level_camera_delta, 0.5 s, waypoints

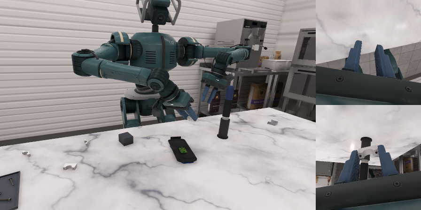R 135 253 649, 62 73 29, -61 22 76, 34. L 245 236 838, -31 94 -12, -93 -33 -15, 25. Base. Camera 373, 1 31 95, 100 -4 0

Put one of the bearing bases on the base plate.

R490526431449444530466 L506506507509531462500 B500500500
